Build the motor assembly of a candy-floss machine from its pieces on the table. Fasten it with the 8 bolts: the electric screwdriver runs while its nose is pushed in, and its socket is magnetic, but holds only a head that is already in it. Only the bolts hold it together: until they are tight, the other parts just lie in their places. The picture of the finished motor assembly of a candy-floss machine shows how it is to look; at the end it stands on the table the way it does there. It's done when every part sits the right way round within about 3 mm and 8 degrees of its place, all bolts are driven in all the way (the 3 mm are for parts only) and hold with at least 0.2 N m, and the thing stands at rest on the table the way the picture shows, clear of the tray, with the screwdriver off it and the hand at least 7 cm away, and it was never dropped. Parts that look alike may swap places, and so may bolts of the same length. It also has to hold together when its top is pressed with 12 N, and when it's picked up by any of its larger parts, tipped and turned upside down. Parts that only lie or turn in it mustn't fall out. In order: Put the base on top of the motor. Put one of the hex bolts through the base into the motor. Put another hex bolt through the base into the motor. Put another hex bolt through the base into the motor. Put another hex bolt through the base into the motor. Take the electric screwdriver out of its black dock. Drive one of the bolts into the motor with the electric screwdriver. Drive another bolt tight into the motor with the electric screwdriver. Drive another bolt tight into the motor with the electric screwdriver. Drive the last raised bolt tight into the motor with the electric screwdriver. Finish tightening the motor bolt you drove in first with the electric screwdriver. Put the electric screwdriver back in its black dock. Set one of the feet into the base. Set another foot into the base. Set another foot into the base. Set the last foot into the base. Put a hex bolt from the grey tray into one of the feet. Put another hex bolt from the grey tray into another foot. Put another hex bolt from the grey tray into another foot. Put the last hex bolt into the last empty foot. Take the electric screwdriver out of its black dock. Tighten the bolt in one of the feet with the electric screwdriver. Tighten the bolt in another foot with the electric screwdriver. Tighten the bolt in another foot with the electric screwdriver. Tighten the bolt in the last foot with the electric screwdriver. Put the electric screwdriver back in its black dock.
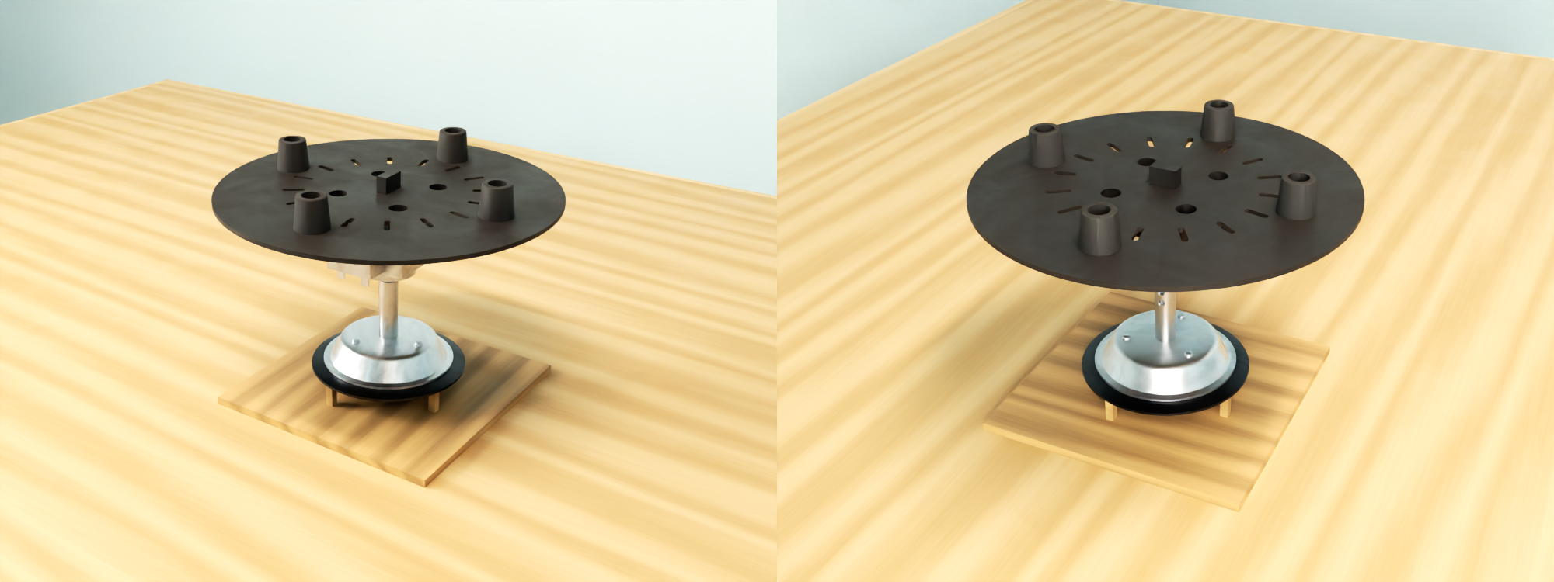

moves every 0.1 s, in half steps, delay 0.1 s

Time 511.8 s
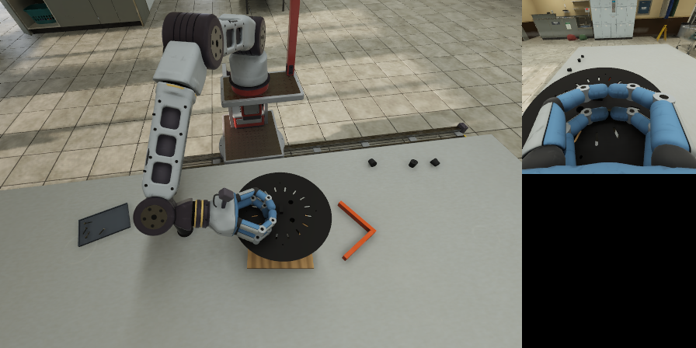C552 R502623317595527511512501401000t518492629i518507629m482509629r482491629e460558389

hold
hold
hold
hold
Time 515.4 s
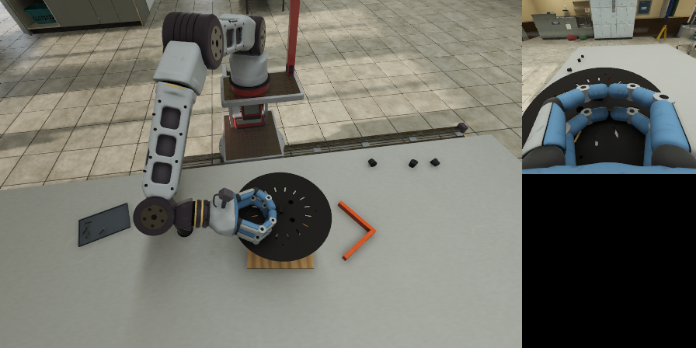C552 R502623317595527511512501401000t518492629i518507629m482509629r482491629e460558389

R502500501
R504500500498500499500
R504500500
R504502500501500498500
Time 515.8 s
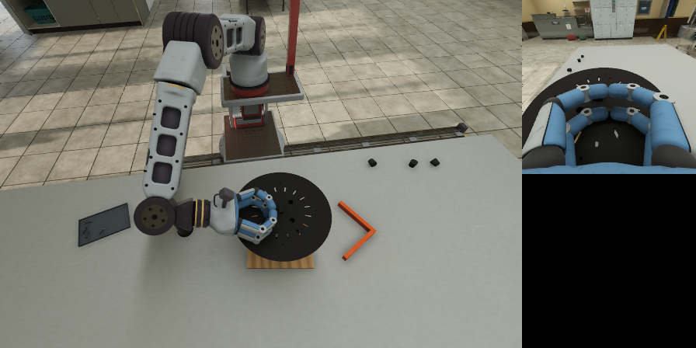C552 R502623317596527511512500401000t518492629i518507629m482509629r482491629e460557389

R504500500501500498500
hold
hold
hold
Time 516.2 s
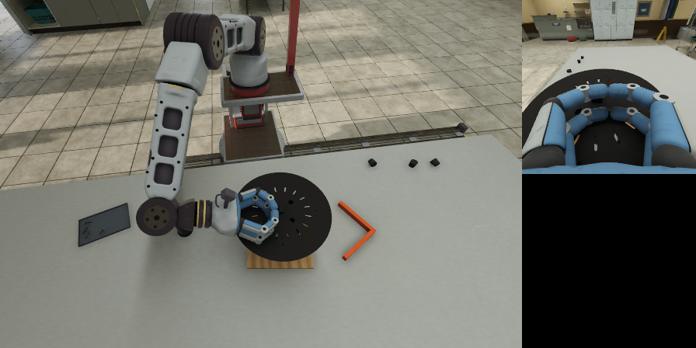C552 R503623318596526511512500401000t518492629i518507629m482509629r482491629e461558389

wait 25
R498500499
R498500499501500498500
R498502499504500497500
hold
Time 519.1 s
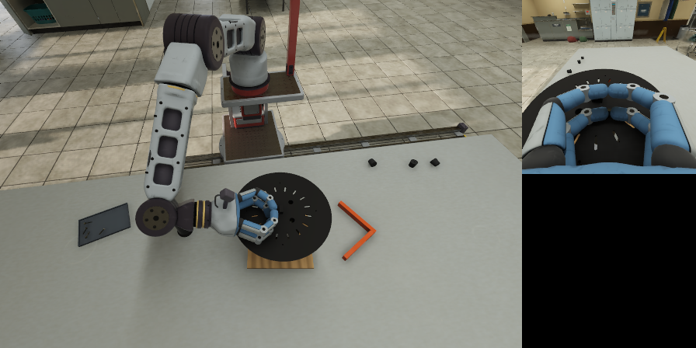C552 R503624317596525512512501401000t518492629i518507629m482509629r482491629e460559389

hold
hold
hold
hold
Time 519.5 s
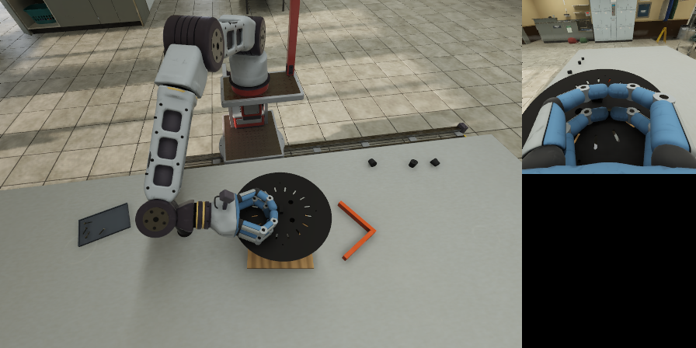C552 R503624317596525512512501401000t518492629i518507629m482509629r482491629e460559389

hold
hold
hold
hold
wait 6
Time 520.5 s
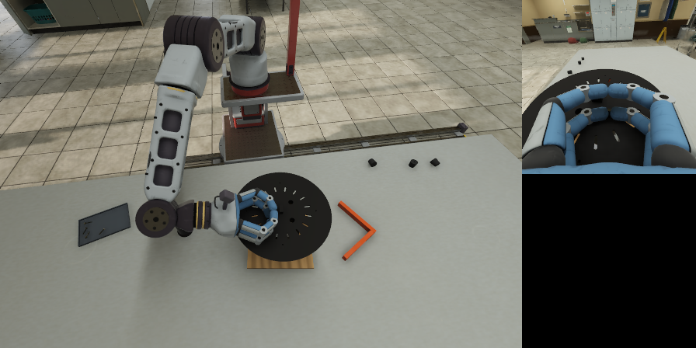C552 R503624317596525512512501401000t518492629i518507629m482509629r482491629e460559389

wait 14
R498500499501500498500
hold
R500500500
hold
hold
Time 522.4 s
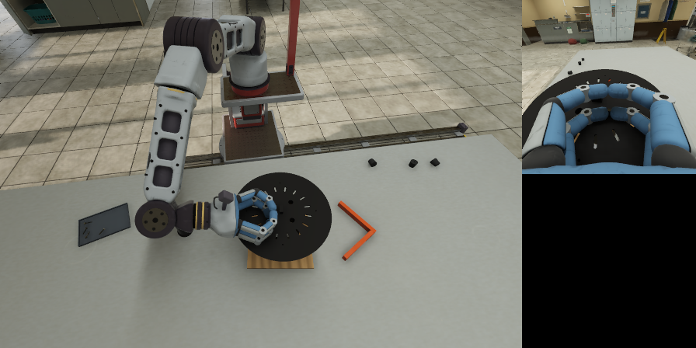C552 R503624317596524512512502401000t518492629i518507629m482509629r482491629e460559389

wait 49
Rt500499500i500501500m500499500r500501500
Rt500496501i500504501m500502501r500498501
Rt500495501i500506501m500504501r500496501
Ri500505501
Ri500503501
